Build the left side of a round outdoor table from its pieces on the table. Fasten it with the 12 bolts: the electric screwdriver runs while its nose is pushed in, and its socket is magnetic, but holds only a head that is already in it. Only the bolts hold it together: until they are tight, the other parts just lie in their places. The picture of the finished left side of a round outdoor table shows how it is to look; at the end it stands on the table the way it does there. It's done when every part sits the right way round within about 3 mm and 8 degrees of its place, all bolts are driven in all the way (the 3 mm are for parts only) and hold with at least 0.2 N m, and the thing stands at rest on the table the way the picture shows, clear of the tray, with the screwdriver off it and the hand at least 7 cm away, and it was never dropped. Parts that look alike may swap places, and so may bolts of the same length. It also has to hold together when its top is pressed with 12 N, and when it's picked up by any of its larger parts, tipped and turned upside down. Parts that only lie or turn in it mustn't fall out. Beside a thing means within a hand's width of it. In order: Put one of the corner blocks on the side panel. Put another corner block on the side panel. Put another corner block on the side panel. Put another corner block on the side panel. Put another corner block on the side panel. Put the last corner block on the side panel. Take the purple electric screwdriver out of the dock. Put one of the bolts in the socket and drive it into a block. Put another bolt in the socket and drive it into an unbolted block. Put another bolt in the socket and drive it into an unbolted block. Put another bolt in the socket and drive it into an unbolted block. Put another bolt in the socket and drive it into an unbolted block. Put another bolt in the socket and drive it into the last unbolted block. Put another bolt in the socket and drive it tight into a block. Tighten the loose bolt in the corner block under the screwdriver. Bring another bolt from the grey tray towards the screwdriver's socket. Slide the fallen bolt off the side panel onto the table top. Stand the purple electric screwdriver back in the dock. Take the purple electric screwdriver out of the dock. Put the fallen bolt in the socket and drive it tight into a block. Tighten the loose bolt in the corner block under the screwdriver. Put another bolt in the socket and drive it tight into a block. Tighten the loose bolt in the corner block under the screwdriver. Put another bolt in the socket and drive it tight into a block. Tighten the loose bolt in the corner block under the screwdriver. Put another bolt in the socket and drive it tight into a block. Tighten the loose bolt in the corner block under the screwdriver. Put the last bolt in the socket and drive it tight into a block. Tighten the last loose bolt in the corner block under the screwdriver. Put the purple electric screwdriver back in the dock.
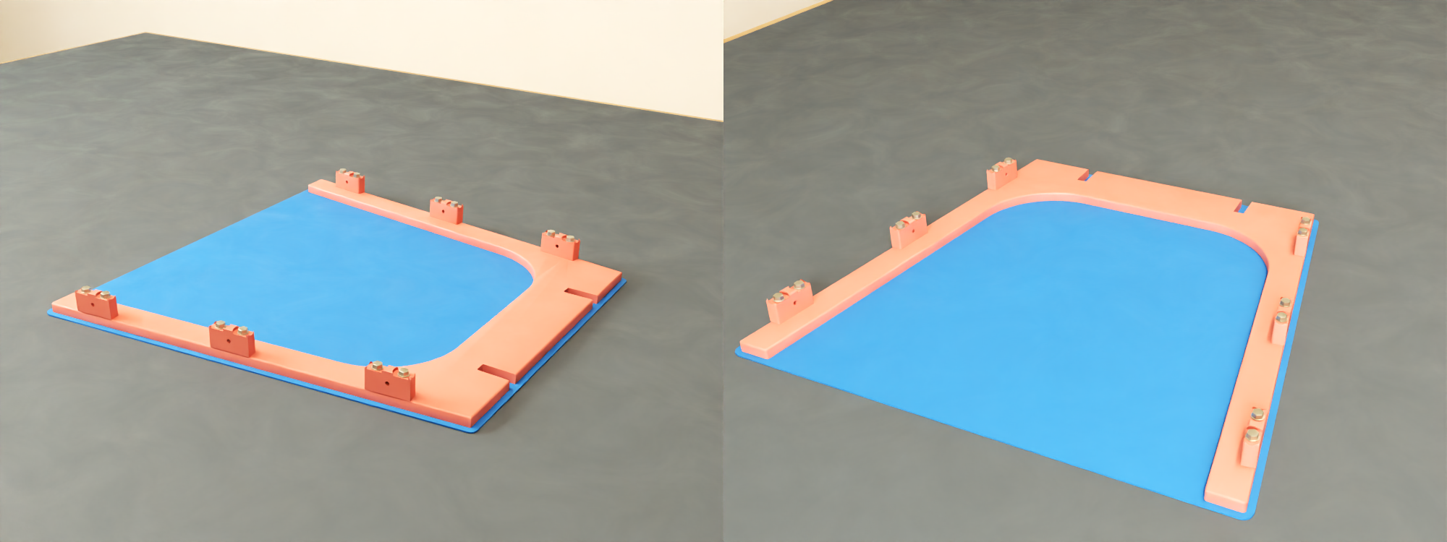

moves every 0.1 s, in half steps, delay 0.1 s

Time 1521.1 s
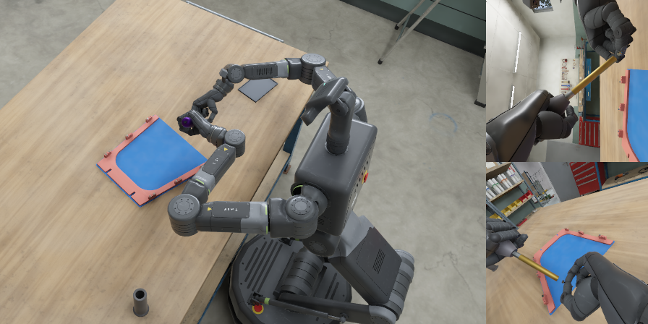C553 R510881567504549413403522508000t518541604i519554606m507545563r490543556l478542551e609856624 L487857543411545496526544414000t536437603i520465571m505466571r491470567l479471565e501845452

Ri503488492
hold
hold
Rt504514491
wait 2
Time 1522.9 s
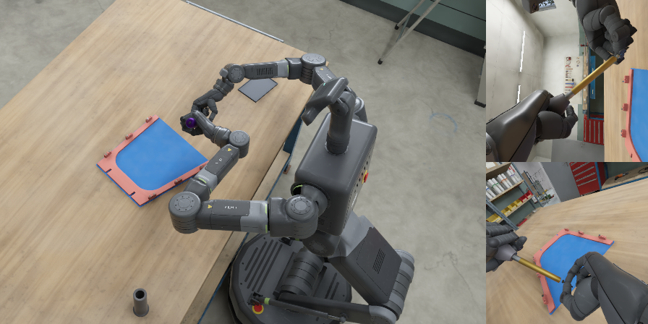C553 R510881567504549413403522508000t519541604i519554606m507545563r490543556l478542551e610856624 L489857543409541494526546415000t536437603i520465571m505466571r491470567l479471565e502847455

L503500500
L502500501l501489482
L502500501l500489482
L502502501
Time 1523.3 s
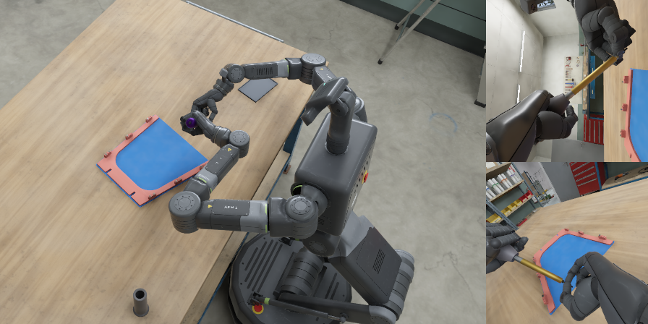C553 R510881567504549413403522508000t519541604i519554606m507545563r490543556l478542551e610856624 L489858544409541494526546415000t536437603i520465571m505466571r491470567l479471565e502847456

hold
hold
Rt502514490 L500498497
Li501491486l500490482e499494502
Re496494502 L503498497
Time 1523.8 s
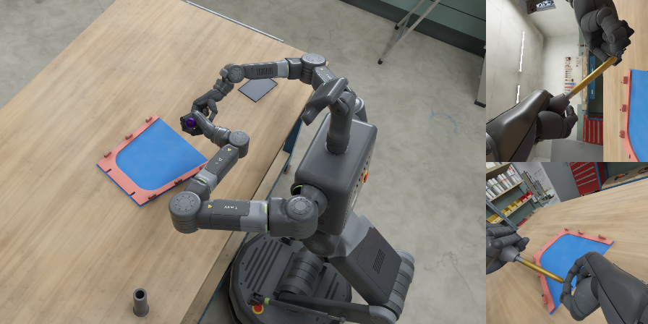C553 R510881567504549413403522508000t519541604i519554606m507545563r490543556l478542551e610856624 L489859544409541494526546415000t536437603i520465571m505466571r491470567l479471565e502847456

hold
hold
L503496497
L504496498
hold
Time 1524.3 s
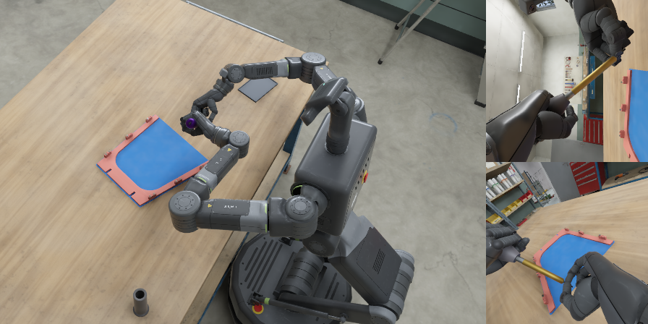C553 R510881567504549413403522508000t519541604i519554606m507545563r490543556l478542551e610855625 L489859544409541494526546415000t536437603i520465571m505466571r491470567l479471565e502847456

Ll499490482
L501496498
hold
L500494500r499489486
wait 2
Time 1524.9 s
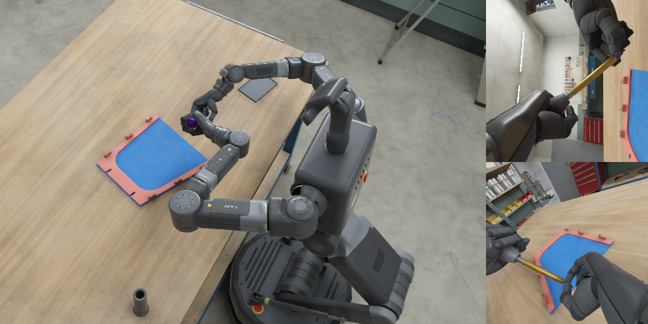C553 R510881567504549413403522508000t519541604i519554606m507545563r490543556l478542551e610855625 L489859544409541494526546415000t536437603i520465571m505466571r491470567l479471565e502847457

Ll500490482
L501498496
hold
hold
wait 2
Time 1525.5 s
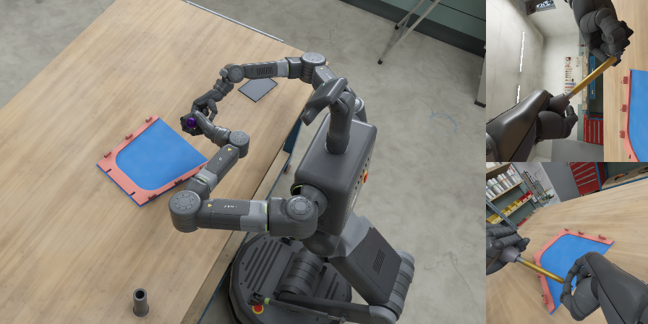C553 R510881567504549413403522508000t519541604i519554606m507545563r490543556l478542551e610855625 L489859544409541494526546415000t536437603i520465571m505466571r491470567l479471565e502847456

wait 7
R500498497t501509494i502492495
Rt500502499i500498499
Rt500499500i500501500
Rt500498500 L503496497500498500500
R503498497t500497500i499503500
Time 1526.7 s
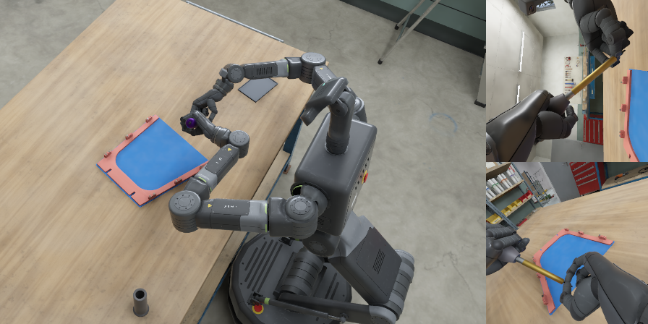C553 R510881567504549413403522508000t519541604i520554606m507545563r490543556l478542551e609855625 L489859544409541494526546415000t536437603i520465571m505466571r491470567l479471565e502847456

Rt500497500i499503500
Rt500497500i499504500 L501498498
Rt500497500m500499502r500499502l500499501
Rt499496501i499502501m500499506r500498504l500498504
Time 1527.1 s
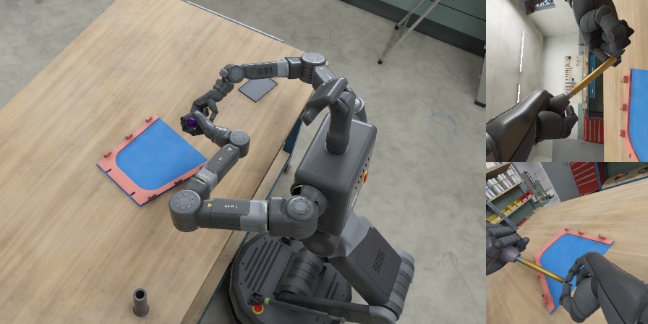C553 R510881567504549413403522508000t519538604i519557606m507545563r490543556l478542551e609855625 L489859544409541493527546415000t536437603i520465571m505466571r491470567l479471565e502847457

Ri500502501r500499503l501497504
Rm500500506r500499506l501499505
Rt500499501m500500506r500499505
Rt500499501r500500504l500500503
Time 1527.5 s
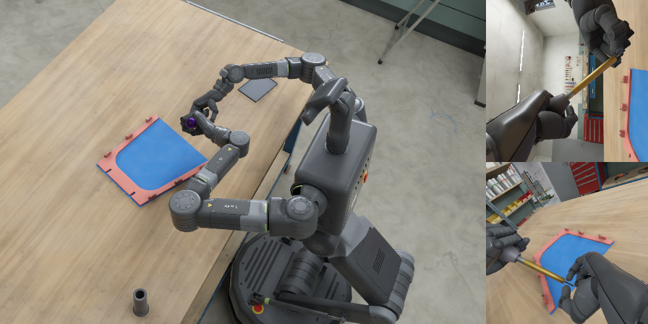C553 R510881567504549413403522508003t518534605i518560607m507544569r490541560l479539555e610855625 L489859544409541493527546415000t536437603i520465571m505466571r491470567l479471565e502847457

Rm499500504r500500502
Rr500500502l500500502
hold
hold
Rl501500501
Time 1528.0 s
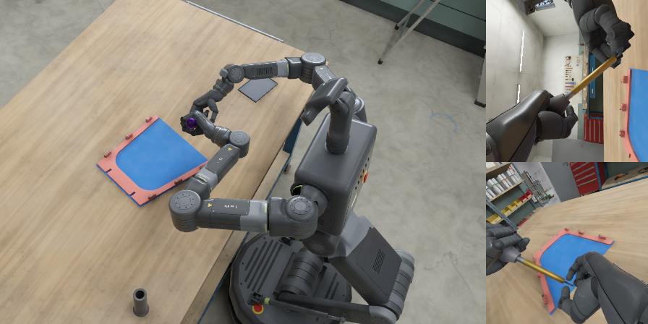C553 R510881567504549413403522508004t518533606i519561607m506544574r490540566l479540559e610855625 L489859544409541493527546415000t536437603i520465571m505466571r491470567l479471565e502847457

hold
hold
hold
hold
Ll500489482
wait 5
Li502491486
hold
Lr499489485
hold
hold
Ll500490482
hold
hold
R502498504 L501492493
R506498515 L499484486
R517494530506500502500 L489472486497502500500i501491486
R531484541516498503500t500504498i500496499m500500499r500500499l500500499 L475464495492506504500
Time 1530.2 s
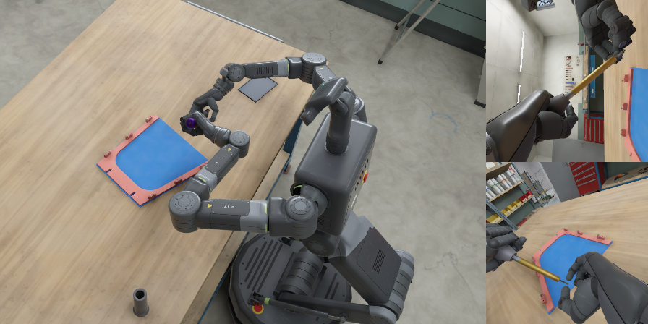C553 R510881568504549413403522508004t518533606i519561607m506544574r490540566l479540559e610855625 L489858543409541493527546415000t536437603i520465571m505466571r491470567l479471565e502846456

R548468552525498505500t501510495i501492496m501500497r500500497l500500497 L459470518484508507500e495464491
R562454561533496507500t501515492i502487493 L444484550477512509500m500491486
R573448565539496509500t501512494m500500497r500500497 L436496572471514513500
R578446563542496509500t501506498i501494498m500500497r500500497l500500498 L437500580470516514500l499490482e501472540
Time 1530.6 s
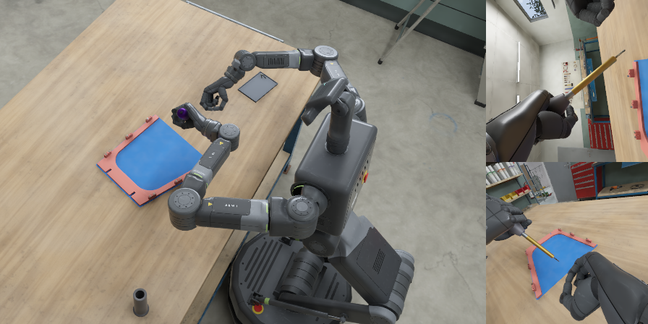C553 R520876580503564423402516510000t518541603i519554604m507544572r490540563l479540557e619849628 L479853549406534494519536409000t536437603i520465571m506466571r491470567l479471565e501840455

R580444563542496509500t501505499i501496500m500500497l501500498 L436502582469516513500r499489486
R579446562542494509500t499494503i499505504m500499503r500501503l500499503 L437502580470518514500
R573450557541494507500m500500505 L437502580471518513500e510474554
R563454549536496506500l500500504 L436502579471518513500
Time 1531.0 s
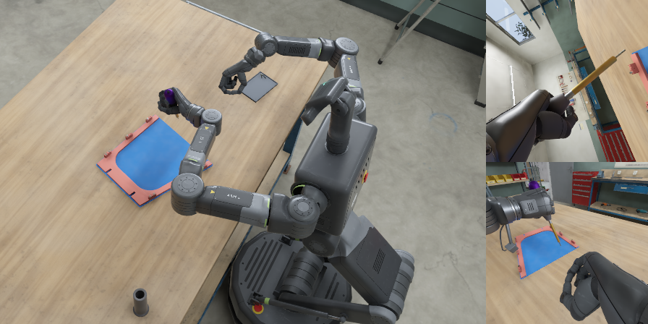C553 R536866594499583445401507511000t518540605i519555606m507543571r490541563l479539557e635840630 L466854565403524498506517402000t536437603i520465571m506466570r491470567l479471565e502836464

R552462537529496506500r500500502 L433500582471516513500m500491487
R540472527520496504500r500499501 L433502582469518513500
R526480519514498501500 L440502577471516513500e529482575
R517488511510498500500e515490497 L448508564476514511500
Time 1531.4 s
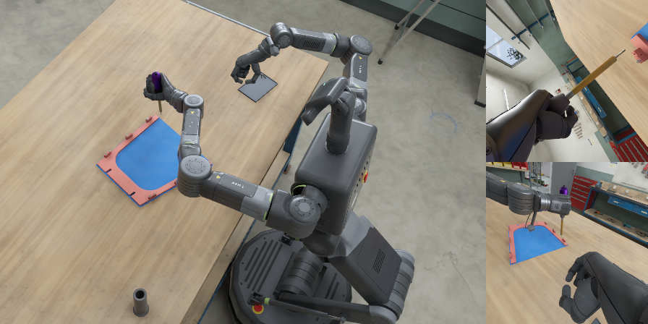C553 R545861602497592460401501510000t517536606i519558608m507544574r490541566l479539560e646835629 L454854580401515503497499400000t536437603i520465571m506466570r491470567l479471565e505832477

R512492504 L462516547484512507500
R507492501503500503500 L479522526489508504500m499491487l500490482
R504496498502500501500 L491526511
L499520502
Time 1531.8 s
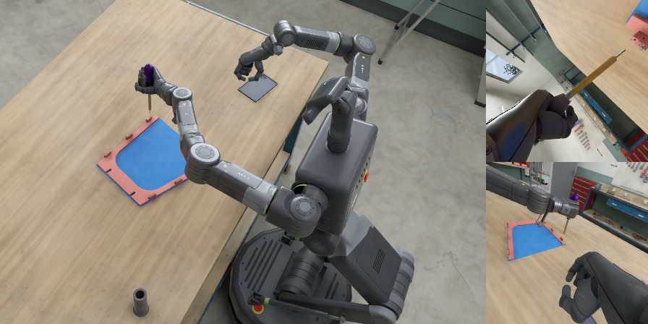C553 R547859604497593464400500510000t517536606i519558608m507544574r490540566l479539560e649833629 L446858591401509508490484402000t536437603i520465571m505466570r491470567l479471565e511831489

L500510497
R501496496 L501504496501502498500
hold
L503498497
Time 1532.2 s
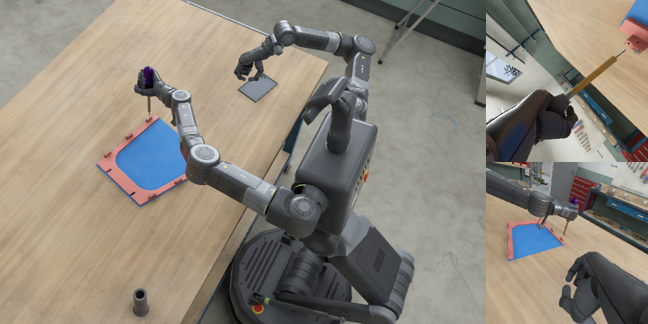C553 R547859604497593465400500509000t517536606i519558608m507544574r490540566l479539560e649833629 L445861591401510509490485402000t536437603i520465571m505466570r491470567l479471565e511833489

hold
hold
hold
Lm500490488
hold
hold
Lr498489486
hold
hold
hold
hold
Lr499489486
hold
hold
hold
hold
hold
Lm500491487l501489482
hold
hold
hold
Ll500490482
hold
hold
Ll499490482
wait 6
L503496497
L505496497
L508496496
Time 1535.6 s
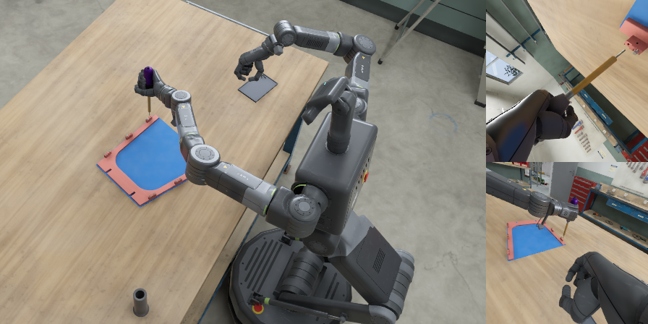C553 R547859604497593464400500509000t517536606i519558608m507544574r490540566l479539560e649833629 L446861591401510509489485402000t536437603i520465571m506466571r491470567l479471565e511833489

hold
L503498497
L503500497
L503504497
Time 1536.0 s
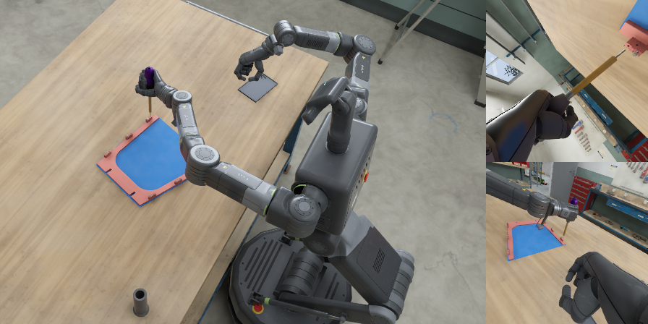C553 R547859604497593464400500509000t517536606i519558608m507544574r490540566l479539560e649833629 L446861591401509509489485402000t536437603i520465571m506466571r491470567l479471565e511833489

L503504497
L500504497
L501502498
L501502498
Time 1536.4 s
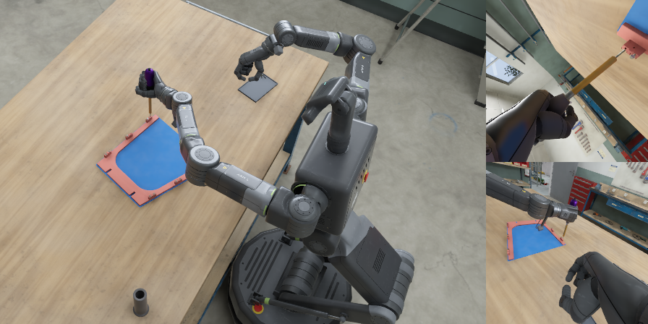C553 R547859604497593464400500509000t517536606i519558608m507544574r490540566l479539560e649833629 L446862591401509509489485402000t536437603i520465571m506466571r491470567l479471565e511834489

L503504497
L503504497
L503502497
L501502496
